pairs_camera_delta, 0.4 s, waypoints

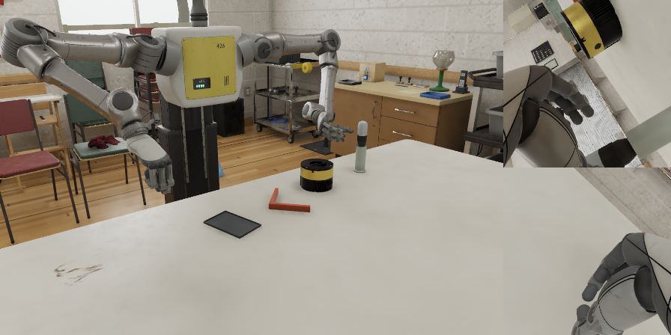R -230 61 1033, 2 94 35, 70 24 -68, 0, tips 18 39 122, 19 62 124, 7 47 80, -11 43 72. L 368 -129 1609, 81 31 -49, 58 -33 74, 61, tips 12 -13 134, 25 -89 135, 6 -90 135, -12 -90 131. Base. Camera 583, -2 -94 -35

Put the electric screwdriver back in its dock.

done
